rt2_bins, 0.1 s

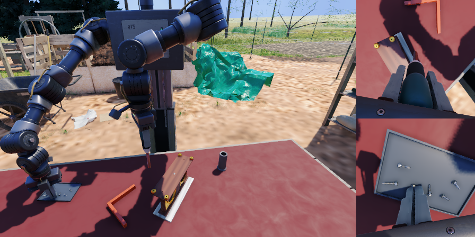R 556 -386 15, 0 0 -100, -53 85 0, 2. L 541 51 304, 0 0 -100, -87 -49 0, 35. Base. Camera 1036 199 665, -88 -5 -48, -5 100 -2

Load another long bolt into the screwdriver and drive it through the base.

0 128 128 128 128 128 128 255 128 128 128 128 128 128 198 128 128 128
